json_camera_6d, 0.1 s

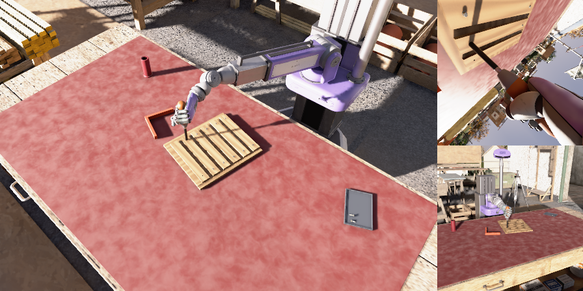R -193 -101 1289, -96 28 -5, 27 87 -40, 0, tips 36 65 102, 19 31 74, 5 29 74, -8 26 68, -20 27 68. Base. Camera 1092, 0 -63 -77
{"arm": {"position": [-0.193, -0.101, 1.289], "rotation": [0.064, 0.400, 0.914, 0.275, 0.874, -0.402], "gripper": 0.000, "thumb": [0.036, 0.065, 0.102], "index": [0.019, 0.031, 0.074], "middle": [0.005, 0.029, 0.074], "ring": [-0.008, 0.026, 0.068], "little": [-0.020, 0.027, 0.068]}, "base": [0.000, 0.000, 0.000]}

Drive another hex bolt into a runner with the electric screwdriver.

{"arm": {"position": [-0.193, -0.100, 1.290], "rotation": [0.058, 0.399, 0.915, 0.275, 0.875, -0.399], "gripper": 0.000, "thumb": [0.034, 0.069, 0.100], "index": [0.021, 0.030, 0.066], "middle": [0.005, 0.028, 0.072], "ring": [-0.008, 0.028, 0.054], "little": [-0.017, 0.028, 0.053]}, "base": [0.000, 0.000, 0.000]}
